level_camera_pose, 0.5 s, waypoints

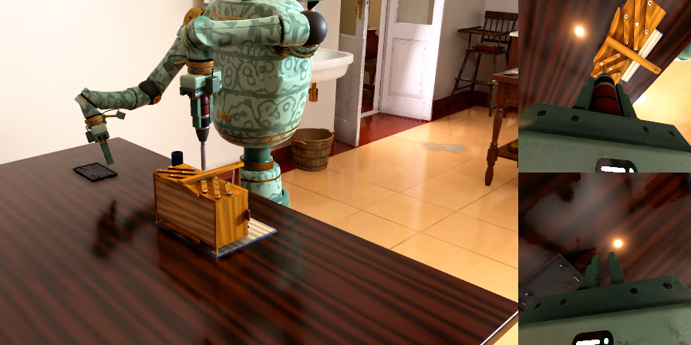R -490 675 1860, 32 91 -26, 27 -35 -90, 16. L -138 410 1431, 1 100 0, 52 -1 86, 35. Base. Camera 757, 0 36 93, 100 -1 0
R378669715532591474527465410016 L466603608501600500552499586035 B500500500

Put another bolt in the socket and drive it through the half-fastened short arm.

R360675728505600497564495423011 L467607604500600500552500586025
